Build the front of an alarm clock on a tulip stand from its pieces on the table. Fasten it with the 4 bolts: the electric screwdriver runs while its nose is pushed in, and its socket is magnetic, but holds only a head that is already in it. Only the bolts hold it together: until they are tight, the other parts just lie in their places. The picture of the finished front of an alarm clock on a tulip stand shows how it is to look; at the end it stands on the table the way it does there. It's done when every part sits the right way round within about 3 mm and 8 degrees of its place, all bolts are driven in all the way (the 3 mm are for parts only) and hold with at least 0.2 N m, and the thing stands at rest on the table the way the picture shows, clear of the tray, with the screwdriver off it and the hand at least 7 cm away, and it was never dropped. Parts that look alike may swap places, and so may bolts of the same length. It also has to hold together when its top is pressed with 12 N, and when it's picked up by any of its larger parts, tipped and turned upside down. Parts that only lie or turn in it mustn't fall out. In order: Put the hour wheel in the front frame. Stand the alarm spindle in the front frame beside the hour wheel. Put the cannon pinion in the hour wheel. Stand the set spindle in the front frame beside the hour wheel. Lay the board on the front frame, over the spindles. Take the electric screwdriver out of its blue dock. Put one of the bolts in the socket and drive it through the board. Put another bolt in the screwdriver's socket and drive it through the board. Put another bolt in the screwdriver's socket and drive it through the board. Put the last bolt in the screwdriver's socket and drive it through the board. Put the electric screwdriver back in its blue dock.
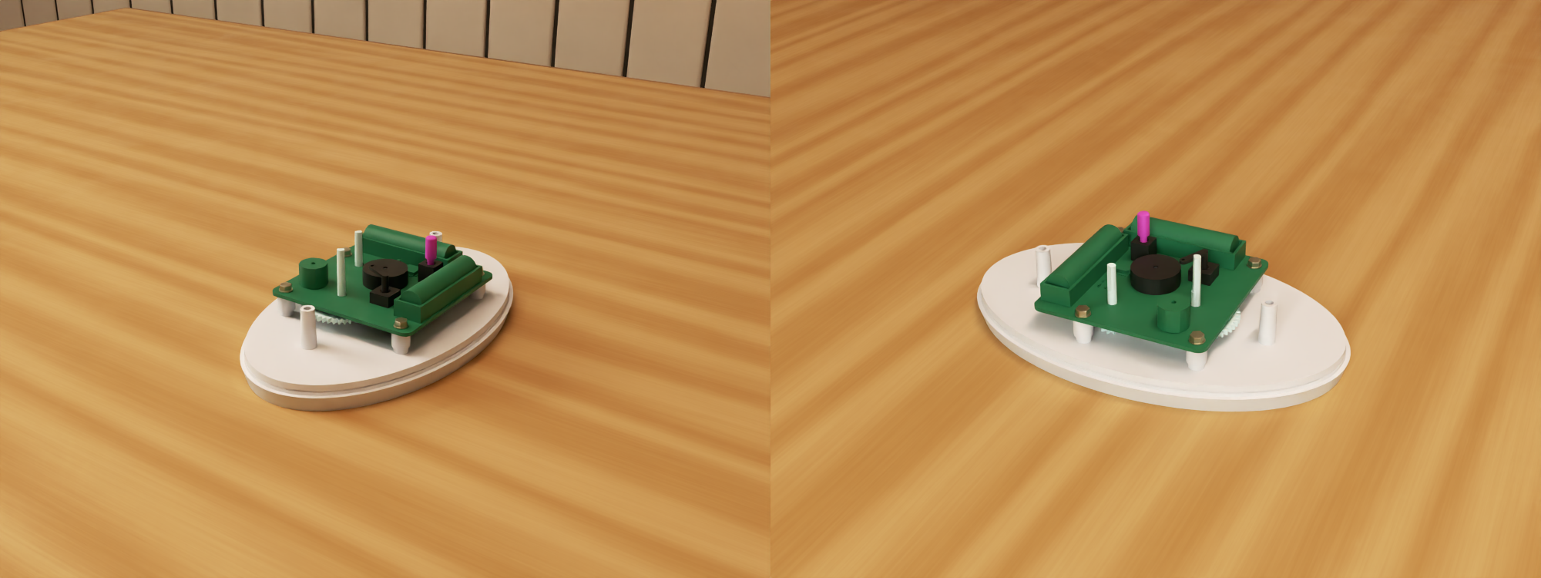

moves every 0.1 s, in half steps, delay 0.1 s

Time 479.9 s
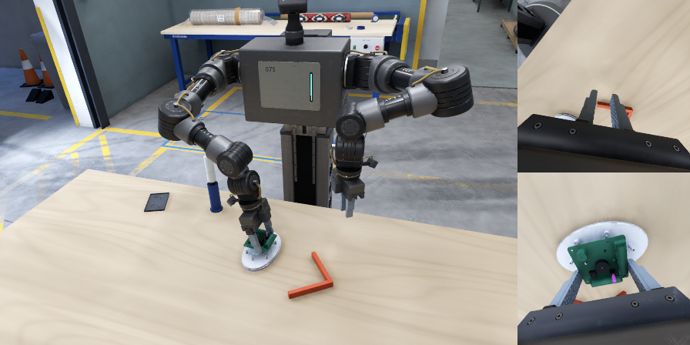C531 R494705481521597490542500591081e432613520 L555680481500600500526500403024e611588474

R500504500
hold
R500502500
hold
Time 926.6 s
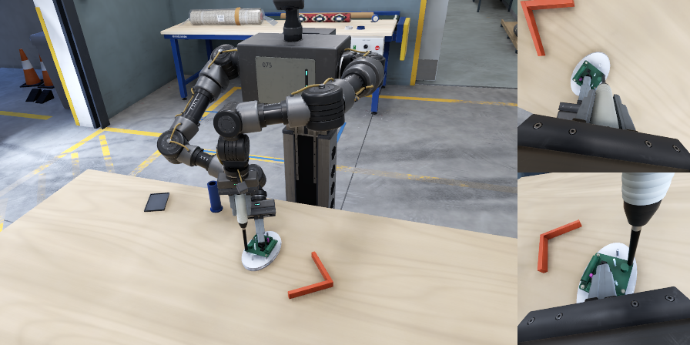C531 R491705481506561421400500492000e418654555 L478673479500600499400500501030e537594477

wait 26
L500504500
L500490500e502480500
Re500504502 L500474500e503460503
L498462498e501448506
L498458500e502450508
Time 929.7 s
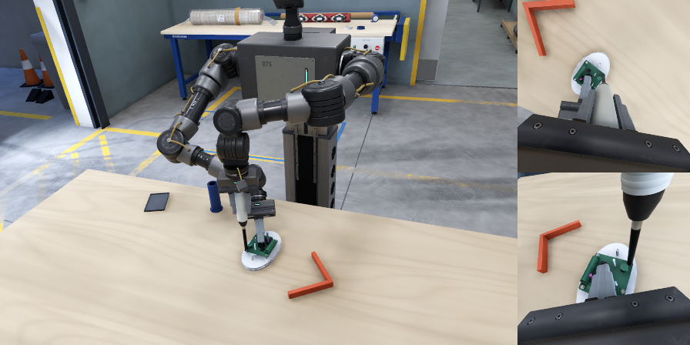C531 R490705481506561421400500492000e417654555 L478670479500600500400500501030e537588478

L500464500
R498500502502500500500 L502482502e501474504
R495486503 L500490498
R489470506504500499500 Le499486504
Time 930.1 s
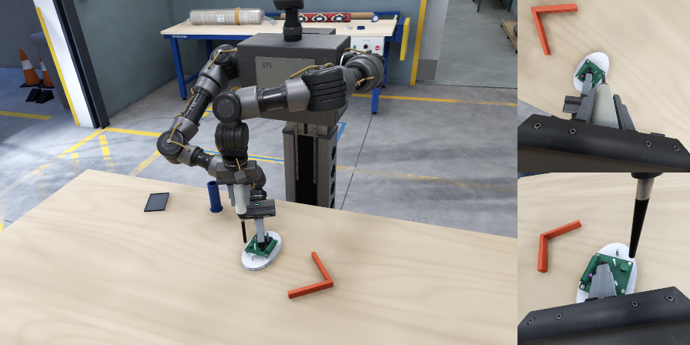C531 R490705481506562422400500492000e417654556 L478664479500600500400500501030e537581479

R475460516508500500500 L500498502
R462462522513500501500
R450470527515500501500
R449480527515500501500
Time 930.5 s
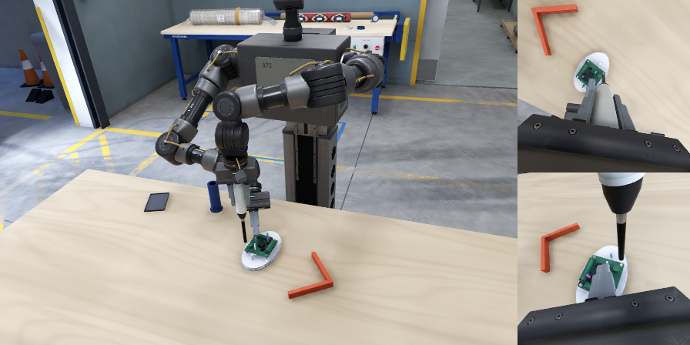C531 R484697485506567426400501492000e416663565 L478664479500600500400500501030e537580479

R447486530515502501500e515514505
R440484535519500502500e487464466
R429480542521500504500e445404444
R419480550526502505500e415360446
